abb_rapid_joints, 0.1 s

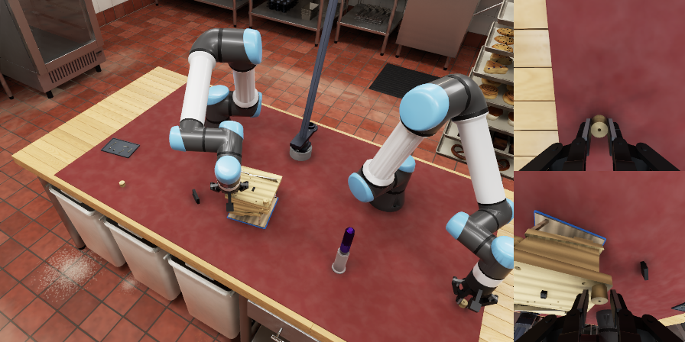R joints 28 28 82 80 94 -6, 475 -64 152, -42 -29 -86, 57 -82 0, 31. L joints -63 15 125 140 90 -64, 385 775 32, 0 1 -100, 0 -100 -1, 21. Camera 1221 484 1143, -62 -36 -70, -52 86 2
T_ROB_R: MoveAbsJ [28.0,27.8,81.7,79.5,93.6,-6.0], vmax, fine, tool0;
T_ROB_R: g_MoveTo 30.8;
T_ROB_L: MoveAbsJ [-63.4,15.0,125.1,140.0,90.1,-63.6], vmax, fine, tool0;
T_ROB_L: g_MoveTo 21.2;

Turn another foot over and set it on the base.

T_ROB_R: MoveAbsJ [27.7,25.8,81.8,79.2,93.0,-7.8], vmax, fine, tool0;
T_ROB_L: MoveAbsJ [-63.4,14.7,125.0,139.7,90.1,-63.6], vmax, fine, tool0;
T_ROB_L: g_MoveTo 8.7;
